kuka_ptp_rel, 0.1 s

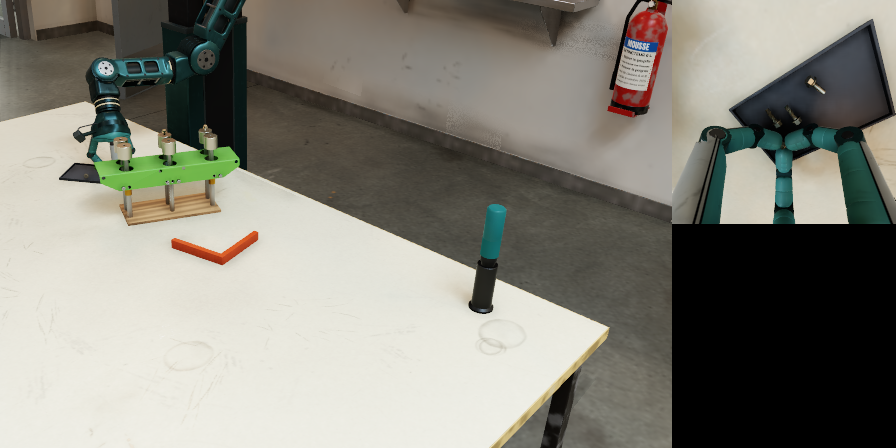R joints 103 24 71 39 -85 104, 50 -455 767, 0 0 -100, -90 45 0, 5, tips 0 -11 135, 9 5 135, -9 5 135. Torso joints 675. Base. Camera 1596 -1465 1572, -56 69 -46, 76 65 5

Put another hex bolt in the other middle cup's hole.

PTP_REL {A1 -0.01, A2 0.02, A3 0.06, A4 -0.01, A5 -0.06, A6 0.05}
GRIP(0.0)
SET_index({index_x -1.0, index_y -1.1, index_z -0.2})
SET_middle({middle_x 1.0, middle_y -1.1, middle_z -0.2})
